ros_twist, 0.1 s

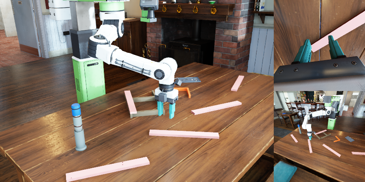R 869 -51 85, -1 0 -100, 93 36 -1, 47. Base. Camera 1692 -764 625, -77 52 -36, 57 82 -3

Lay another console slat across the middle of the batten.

twist: {linear: {x: 0.022, y: 0.008, z: 0.003}, angular: {x: 0.00, y: 0.01, z: -1.14}}
gripper: {position: 0.047}
cmd_vel: {linear: {x: 0.000, y: 0.000}, angular: {z: 0.00}}
